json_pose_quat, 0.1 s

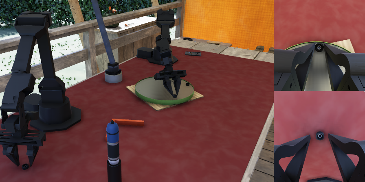R 217 -732 22, 0 0 -100, -86 -51 0, 40. L 417 -70 55, 49 -42 -77, -65 -76 0, 19. Camera 879 -1085 589, -50 75 -43, 83 55 0
{"right": {"position": [0.217, -0.732, 0.022], "rotation": [0.000, 0.869, -0.495, 0.002], "gripper": 0.040}, "left": {"position": [0.417, -0.070, 0.055], "rotation": [0.119, 0.882, -0.326, 0.320], "gripper": 0.019}}

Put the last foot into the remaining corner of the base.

{"right": {"position": [0.216, -0.733, 0.019], "rotation": [0.001, 0.869, -0.494, 0.002]}, "left": {"position": [0.416, -0.070, 0.049], "gripper": 0.018}}
